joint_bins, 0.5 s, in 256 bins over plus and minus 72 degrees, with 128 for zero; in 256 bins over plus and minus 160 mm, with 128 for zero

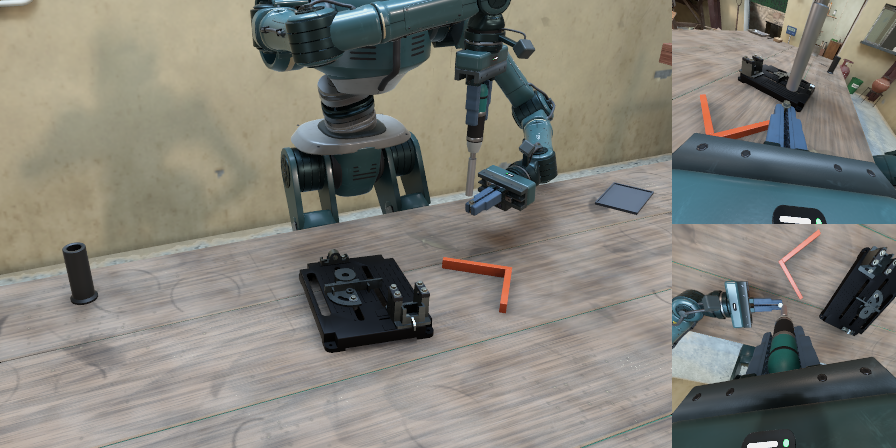R joints 96 8 -80 91 -84 100 54, 413 36 297, 1 0 -100, 50 -87 0, 30. L joints 9 39 -35 104 -67 40 -78, 409 53 108, 26 -95 -18, -96 -27 4, 4. Torso joints 397. Base. Camera 1364 -634 655, -82 34 -45, 38 92 0

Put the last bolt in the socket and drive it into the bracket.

128 128 128 128 128 128 128 0 129 126 128 127 128 128 125 0 128 128 128 128
